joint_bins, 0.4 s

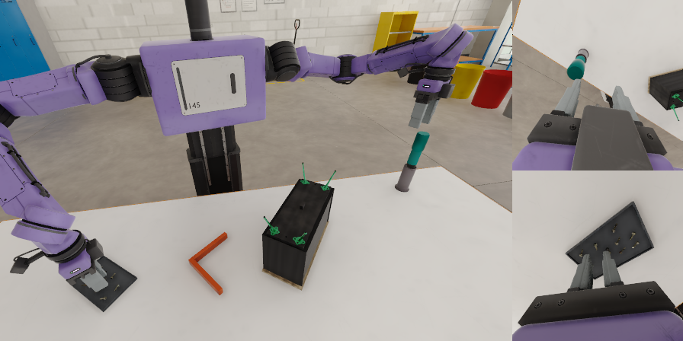R joints 80 83 67 112 -81 -70 -56, 382 -383 799, -2 7 -100, -96 -27 0, 22. L joints 132 109 67 101 -45 -136 61, 349 586 1041, 5 -6 -100, 29 -96 7, 61. Torso joints 784. Base. Camera 824 -102 1334, -79 25 -56, 33 94 -4

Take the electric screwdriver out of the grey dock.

128 128 128 128 128 128 128 60 129 127 119 116 110 140 111 166 128 128 128 128
